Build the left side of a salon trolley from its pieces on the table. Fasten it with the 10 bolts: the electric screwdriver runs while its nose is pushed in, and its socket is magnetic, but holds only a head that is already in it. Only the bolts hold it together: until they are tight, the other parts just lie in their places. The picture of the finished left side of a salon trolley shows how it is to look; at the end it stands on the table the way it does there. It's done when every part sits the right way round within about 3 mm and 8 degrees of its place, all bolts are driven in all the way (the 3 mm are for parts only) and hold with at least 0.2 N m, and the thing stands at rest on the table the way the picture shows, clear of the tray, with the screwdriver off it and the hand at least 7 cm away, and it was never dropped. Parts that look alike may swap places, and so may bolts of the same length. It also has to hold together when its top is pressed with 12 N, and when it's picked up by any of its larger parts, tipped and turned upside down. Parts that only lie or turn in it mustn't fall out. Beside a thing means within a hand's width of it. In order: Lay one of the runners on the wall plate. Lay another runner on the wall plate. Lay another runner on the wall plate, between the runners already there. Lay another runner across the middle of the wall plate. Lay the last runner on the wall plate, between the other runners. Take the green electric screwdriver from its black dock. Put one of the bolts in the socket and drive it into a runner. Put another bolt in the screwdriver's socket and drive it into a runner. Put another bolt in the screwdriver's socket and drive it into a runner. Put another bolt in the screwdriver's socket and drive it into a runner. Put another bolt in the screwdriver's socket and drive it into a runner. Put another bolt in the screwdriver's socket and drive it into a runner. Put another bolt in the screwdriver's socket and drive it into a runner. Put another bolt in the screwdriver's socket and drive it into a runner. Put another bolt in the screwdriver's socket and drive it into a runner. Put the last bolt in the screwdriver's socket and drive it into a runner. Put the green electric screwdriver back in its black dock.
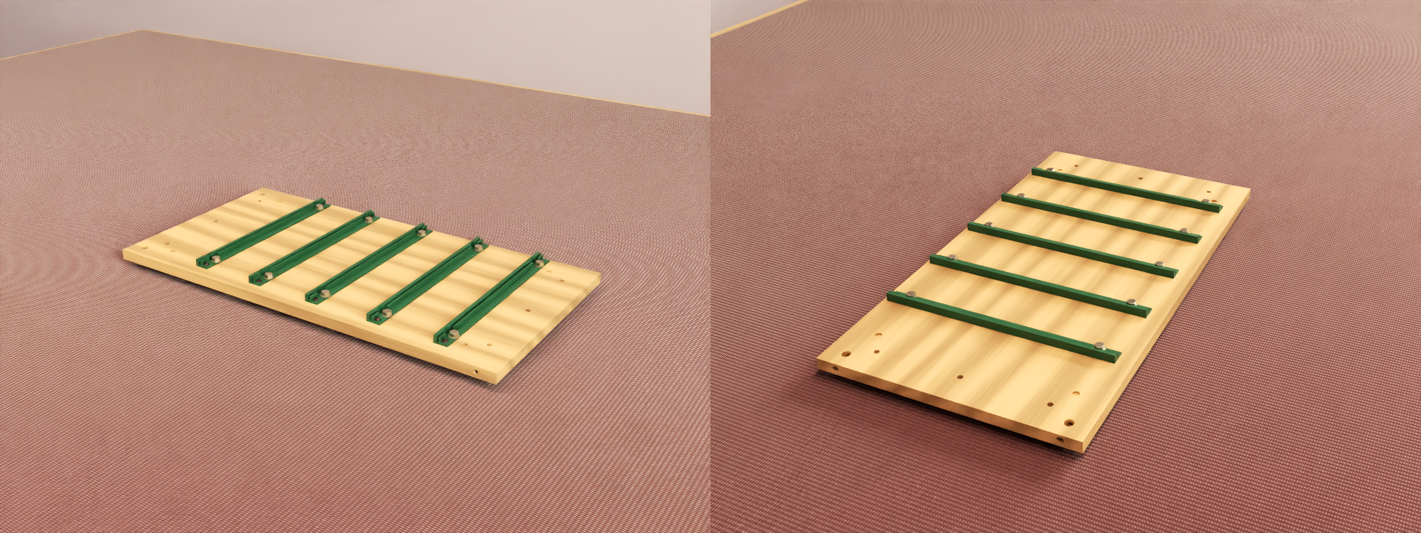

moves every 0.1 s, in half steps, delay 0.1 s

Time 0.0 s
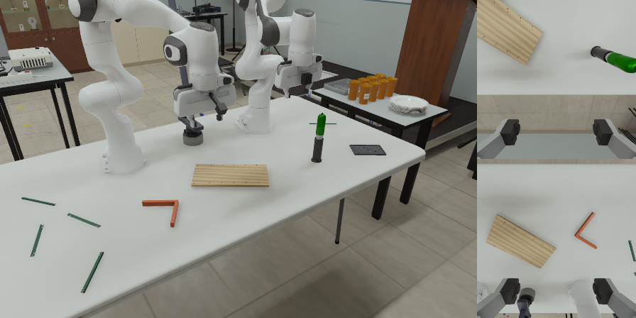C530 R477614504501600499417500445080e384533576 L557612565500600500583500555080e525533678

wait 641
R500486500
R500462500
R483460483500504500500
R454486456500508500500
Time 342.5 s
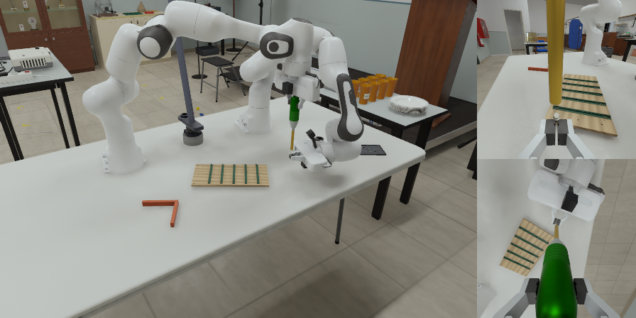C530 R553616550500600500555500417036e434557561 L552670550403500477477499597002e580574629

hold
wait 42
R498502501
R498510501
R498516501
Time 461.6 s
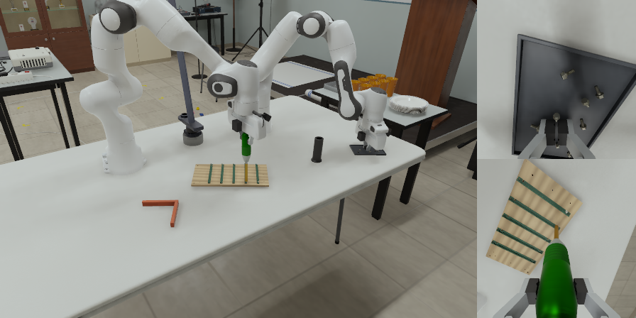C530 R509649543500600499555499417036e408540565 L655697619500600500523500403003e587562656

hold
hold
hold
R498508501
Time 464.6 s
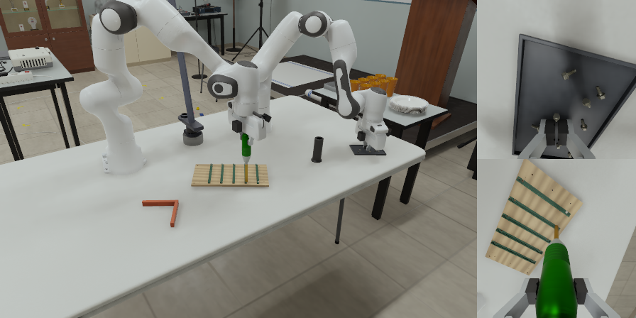C530 R509650543500600499555499417036e408540565 L655697619500600501523500403003e589563662

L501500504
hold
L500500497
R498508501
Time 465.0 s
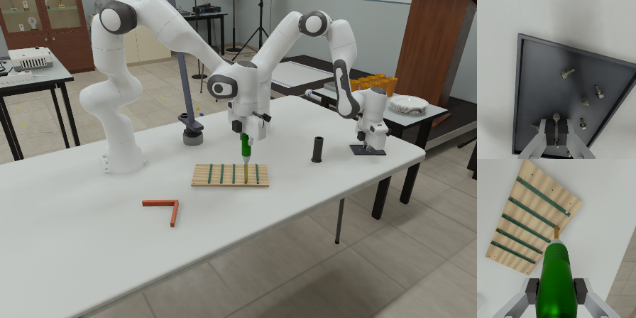C530 R509650543500600499555499417036e408540565 L655697619500600500523500403003e589563663

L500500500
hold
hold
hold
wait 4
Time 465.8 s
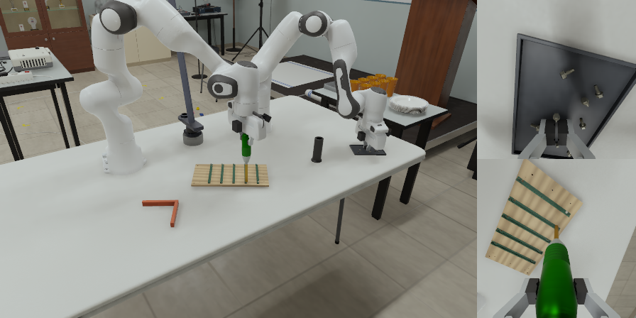C530 R509650543500600499555499417036e408540565 L655697619500600500523500403003e589563663

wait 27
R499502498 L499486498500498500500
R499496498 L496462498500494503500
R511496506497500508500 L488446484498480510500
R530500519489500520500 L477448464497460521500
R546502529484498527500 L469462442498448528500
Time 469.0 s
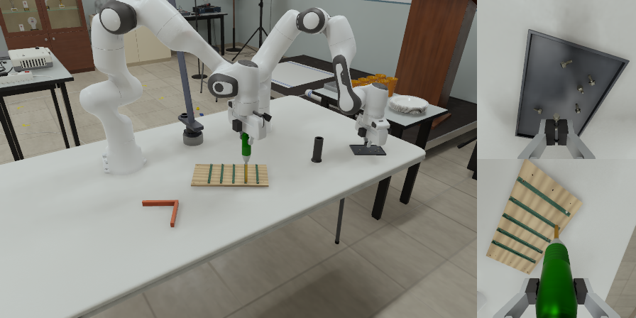C530 R510649544498600498555500417036e409540565 L654691618498600499529500404003e586559664

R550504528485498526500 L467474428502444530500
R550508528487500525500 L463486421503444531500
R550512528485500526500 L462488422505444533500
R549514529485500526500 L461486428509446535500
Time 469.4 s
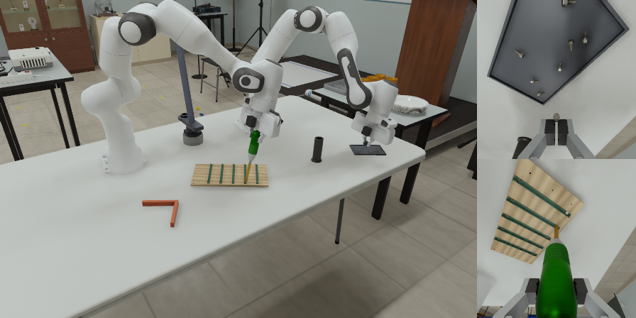C530 R519650549477596487555502417036e423548562 L647685604478598495563510423003e585559660

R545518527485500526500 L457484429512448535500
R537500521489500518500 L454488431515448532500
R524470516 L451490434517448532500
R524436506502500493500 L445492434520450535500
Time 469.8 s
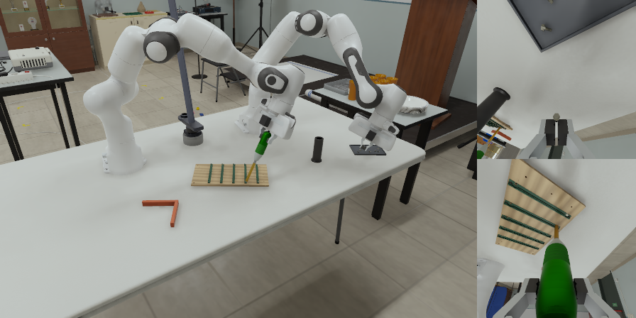C530 R527653553460589478554503416036e438561563 L639682591461591491581530450003e586562655

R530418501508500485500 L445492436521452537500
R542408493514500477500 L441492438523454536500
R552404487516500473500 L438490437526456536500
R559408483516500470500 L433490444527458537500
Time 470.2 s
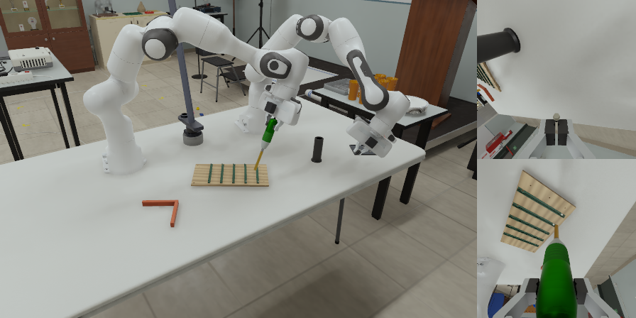C530 R534638554469593482555502416036e435558564 L626680576441580486581559493003e587566649

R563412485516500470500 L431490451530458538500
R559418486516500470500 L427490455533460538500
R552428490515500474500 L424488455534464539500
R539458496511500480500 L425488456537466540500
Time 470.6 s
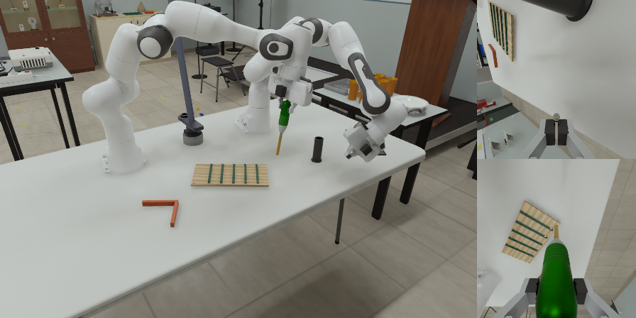C530 R546619551489599493555500417036e433556561 L611678565426565482559575531003e587569644

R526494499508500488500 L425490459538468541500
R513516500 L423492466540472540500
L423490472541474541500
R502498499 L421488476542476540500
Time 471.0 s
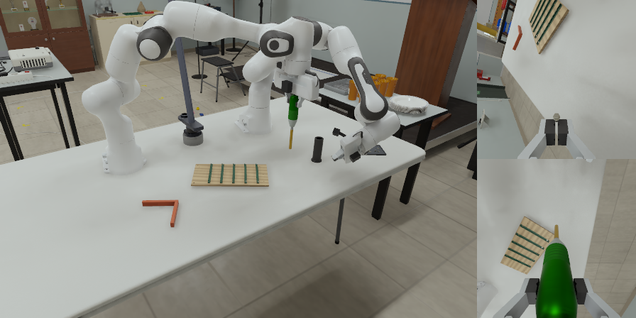C530 R552616550499600499555500417036e434557560 L595676556415548479526573563003e587572640

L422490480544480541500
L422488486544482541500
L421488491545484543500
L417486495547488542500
